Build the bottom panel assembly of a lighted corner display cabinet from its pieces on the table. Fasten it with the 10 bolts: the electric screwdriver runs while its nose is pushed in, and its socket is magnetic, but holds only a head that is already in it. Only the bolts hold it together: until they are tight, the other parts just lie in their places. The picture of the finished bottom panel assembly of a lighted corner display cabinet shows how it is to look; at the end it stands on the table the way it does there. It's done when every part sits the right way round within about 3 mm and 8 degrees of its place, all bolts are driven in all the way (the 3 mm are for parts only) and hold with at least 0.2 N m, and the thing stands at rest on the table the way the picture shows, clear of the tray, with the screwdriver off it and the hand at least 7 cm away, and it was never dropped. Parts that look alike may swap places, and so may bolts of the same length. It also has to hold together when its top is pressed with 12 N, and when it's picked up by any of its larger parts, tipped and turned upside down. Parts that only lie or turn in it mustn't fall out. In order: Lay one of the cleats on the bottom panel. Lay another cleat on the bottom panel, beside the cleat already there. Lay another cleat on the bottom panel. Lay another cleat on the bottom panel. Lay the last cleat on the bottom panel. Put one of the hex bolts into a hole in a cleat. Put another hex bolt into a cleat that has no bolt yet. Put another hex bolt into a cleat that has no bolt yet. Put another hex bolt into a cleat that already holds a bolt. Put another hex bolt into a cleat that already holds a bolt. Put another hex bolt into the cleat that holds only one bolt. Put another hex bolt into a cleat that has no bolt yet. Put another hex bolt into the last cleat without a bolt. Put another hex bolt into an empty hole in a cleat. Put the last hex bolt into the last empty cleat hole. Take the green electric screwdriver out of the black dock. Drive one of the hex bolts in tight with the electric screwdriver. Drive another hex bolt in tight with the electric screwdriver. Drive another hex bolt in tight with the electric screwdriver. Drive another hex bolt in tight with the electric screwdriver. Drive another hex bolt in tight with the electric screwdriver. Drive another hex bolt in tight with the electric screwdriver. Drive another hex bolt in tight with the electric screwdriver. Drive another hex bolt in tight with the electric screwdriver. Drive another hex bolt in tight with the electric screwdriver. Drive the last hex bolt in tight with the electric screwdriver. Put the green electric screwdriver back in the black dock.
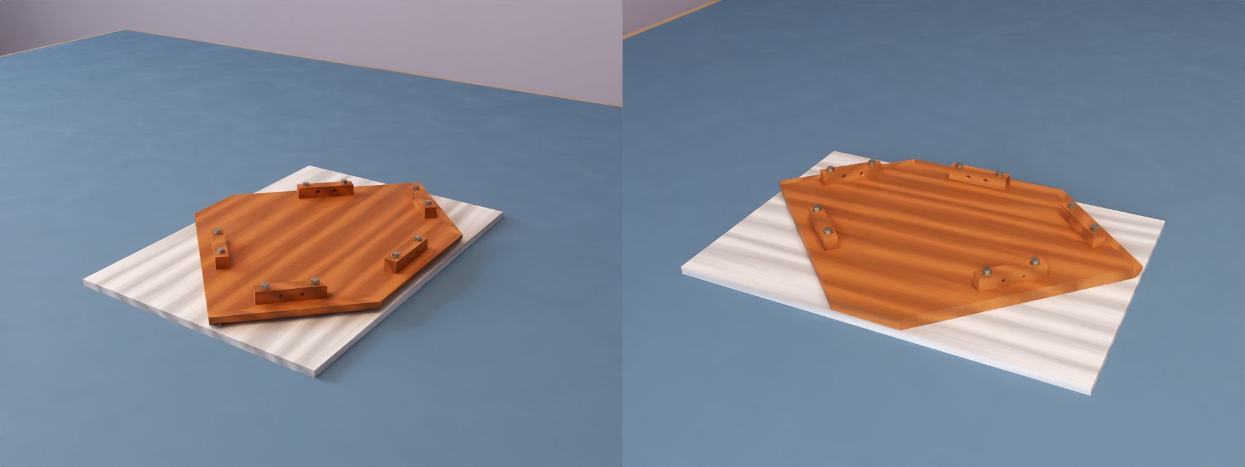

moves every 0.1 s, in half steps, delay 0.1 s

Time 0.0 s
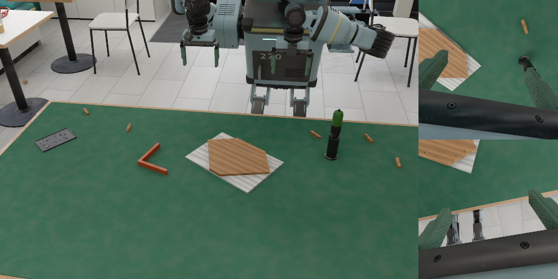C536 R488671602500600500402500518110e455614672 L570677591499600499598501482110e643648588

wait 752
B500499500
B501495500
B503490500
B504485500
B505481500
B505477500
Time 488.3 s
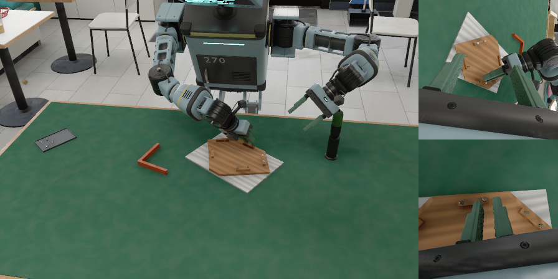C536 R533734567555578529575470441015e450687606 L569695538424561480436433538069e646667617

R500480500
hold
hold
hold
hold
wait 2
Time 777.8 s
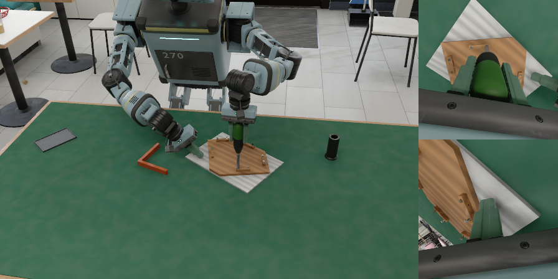C536 R487746560565576497424565503000e402697619 L520712535497599490403500525036e568672599

hold
L501512498
hold
hold
hold
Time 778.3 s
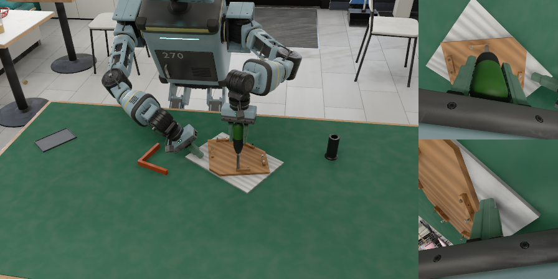C536 R487746560565576497424565503000e402697619 L520712535497599490403500525036e568672599

hold
hold
hold
hold
L502512501
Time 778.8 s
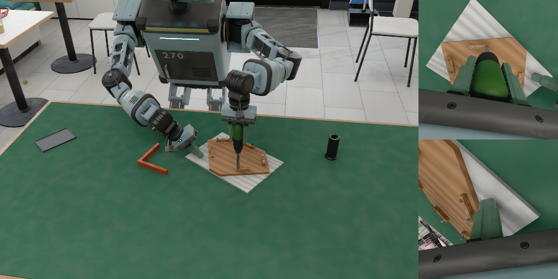C536 R487746560565576497424565503000e402697619 L520712535498599490403500525036e568672599

hold
L501510498
hold
hold
hold
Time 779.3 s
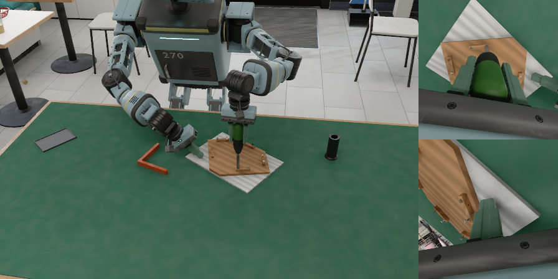C536 R487746560565576497424565503000e402697619 L520712535498599490403500525036e568672599

hold
hold
hold
hold
hold
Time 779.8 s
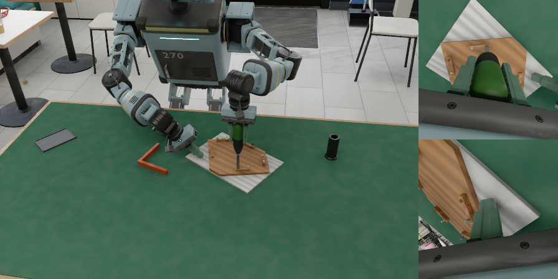C536 R487746560565576497424565503000e402697619 L520712535498599490403500525036e568672599

hold
hold
hold
hold
hold
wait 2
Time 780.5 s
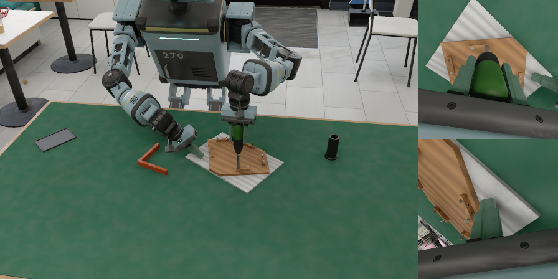C536 R487746560565576497424565503000e402697619 L520712535498599490403500525036e568672599

hold
hold
hold
hold
hold
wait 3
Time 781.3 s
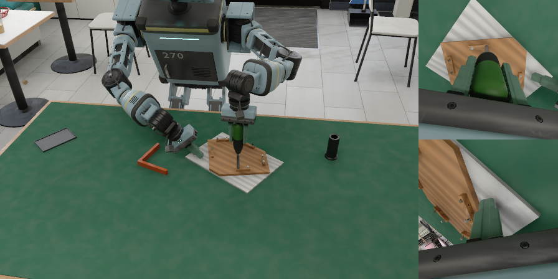C536 R487746560565576497424565503000e402697619 L520712535498599490403500525036e568672599

hold
hold
hold
hold
hold
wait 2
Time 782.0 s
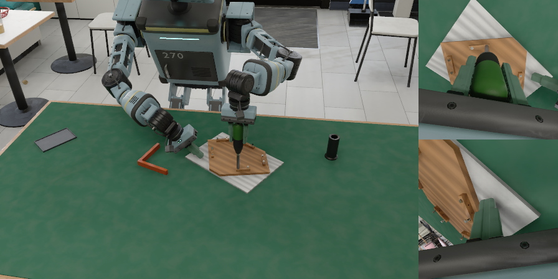C536 R487746560565576497424565503000e402697619 L520712535498599490403500525036e568672599

hold
hold
hold
hold
hold
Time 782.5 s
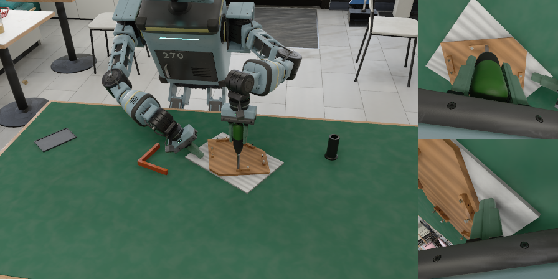C536 R487746560565576497424565503000e402697619 L520712535498599490403500525036e568672599

hold
hold
hold
hold
hold
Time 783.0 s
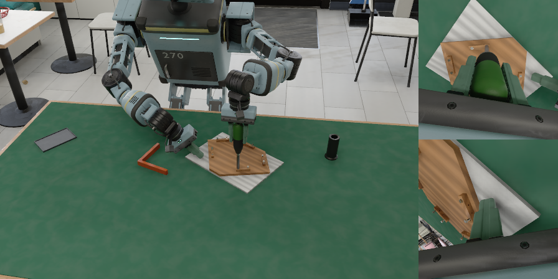C536 R487746560565576497424565503000e402697619 L520712535497599490403500525036e568672599

hold
L500508500
L500504500501498498500
L502500499500496500500
L502498499502496501500
L502496499
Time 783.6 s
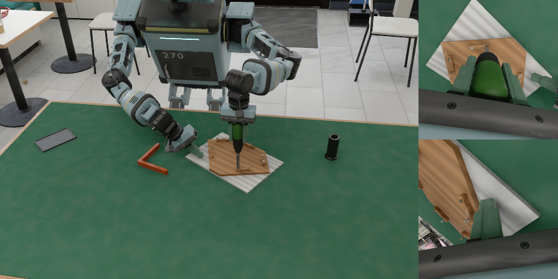C536 R487746560565576497424565503000e402697619 L520712535498599490403501525036e568672599

L500494500501498498500
L500490500
L500486500
L500484500
L500486500
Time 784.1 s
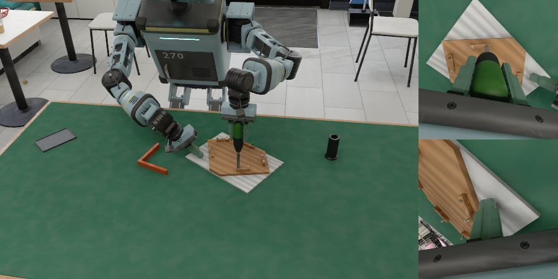C536 R487746560565576497424565503000e402697619 L520710535498600490403501522036e568671599

L501488498
L501490498
L500494500
hold
hold
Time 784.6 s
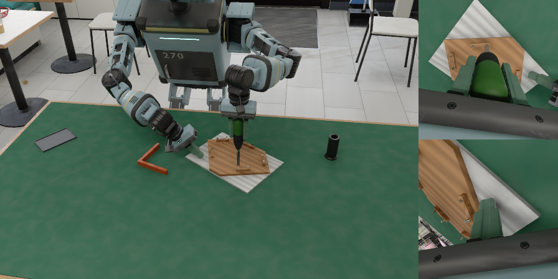C536 R487746560565576497424565503000e402697619 L520707535498600490403501522036e568670599

hold
hold
hold
hold
hold
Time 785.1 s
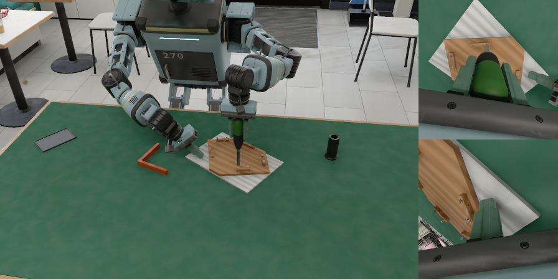C536 R487746560565576497424565503000e402697619 L520707535498600490403501522036e568670599

hold
hold
hold
hold
hold
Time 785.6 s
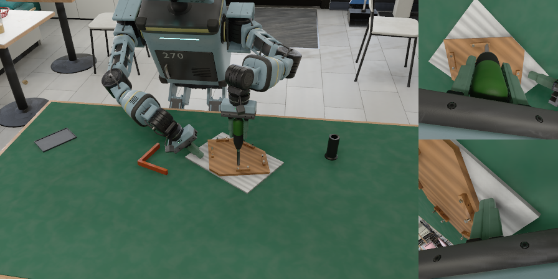C536 R487746560565576497424565503000e402697619 L520707535498600490403501522036e568670599

hold
hold
hold
hold
hold
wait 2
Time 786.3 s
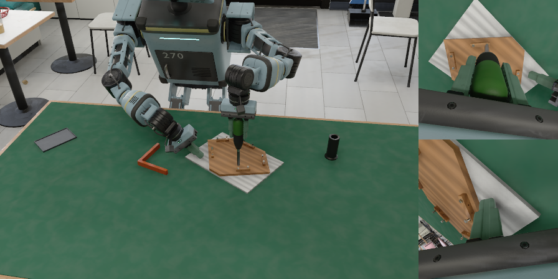C536 R487746560565576497424565503000e402697619 L520707535498600490403501522036e568670599

hold
hold
hold
hold
hold
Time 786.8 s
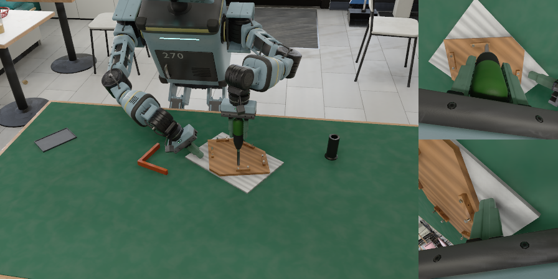C536 R487746560565576497424565503000e402697619 L520707535498600490403501522036e568670599

hold
hold
hold
hold
hold
hold
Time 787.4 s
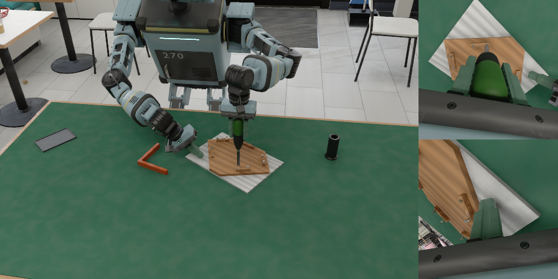C536 R487746560565576497424565503000e402697619 L520707535498600490403501522036e568670599

hold
hold
hold
hold
hold
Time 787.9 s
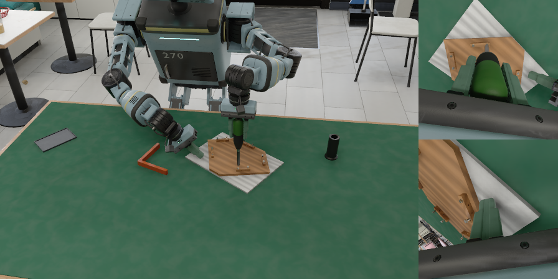C536 R487746560565576497424565503000e402697619 L520707535498600490403501522036e568670599

hold
hold
hold
hold
hold
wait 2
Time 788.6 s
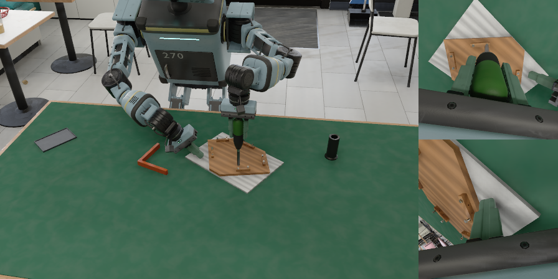C536 R487746560565576497424565503000e402697619 L520707535498600490403501522036e568670599

hold
hold
hold
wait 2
L502498499
L513496500500496500500
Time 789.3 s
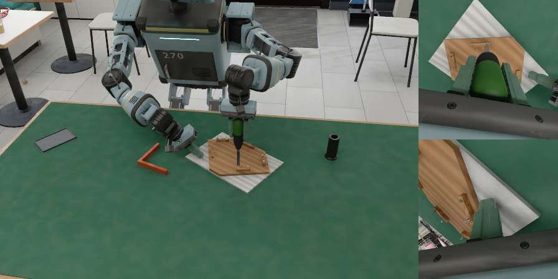C536 R487746560565576497424565503000e402697619 L520707535498600490403501522036e568670599

L527494500500492500500
L538496499499490502500
L540502500500490500500
L525506499500492500500
L511506499
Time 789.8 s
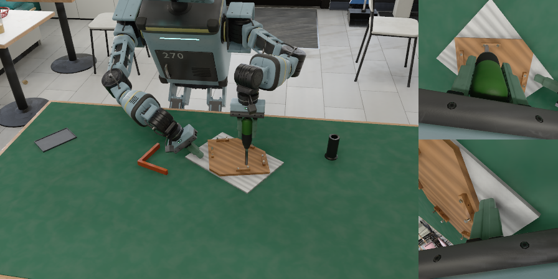C536 R487746560565576497424565503000e402697619 L528707535499599490401500515036e572670601

hold
L500500500
hold
hold
hold
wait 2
